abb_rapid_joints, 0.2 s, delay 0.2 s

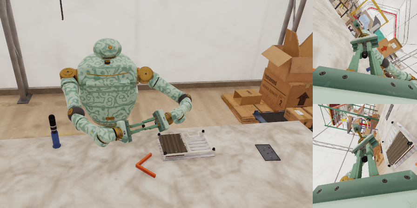R joints 82 -7 -50 39 -75 91 -45, 574 159 240, -36 93 0, 39 15 -91, 16. L joints 49 57 -32 104 -51 47 -44, 565 182 241, 36 -93 0, -72 -28 63, 26. Torso joints 211. Base. Camera 1696 5 1013, -85 17 -49, 18 98 4
T_ROB_R: MoveAbsJ [82.2,-6.6,-49.8,39.2,-75.5,91.0,-45.2], vmax, fine, tool0;
T_ROB_R: g_MoveTo 16.2;
T_ROB_L: MoveAbsJ [48.7,57.1,-32.5,104.0,-51.4,47.5,-44.1], vmax, fine, tool0;
T_ROB_L: g_MoveTo 25.7;
Set_torso [211.2];
Set_base [0.0,0.0,0.0];

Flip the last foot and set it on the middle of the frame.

T_ROB_R: g_MoveTo 0.0;
T_ROB_L: MoveAbsJ [48.8,57.0,-32.5,103.9,-51.5,47.6,-44.2], vmax, fine, tool0;
T_ROB_L: g_MoveTo 0.0;
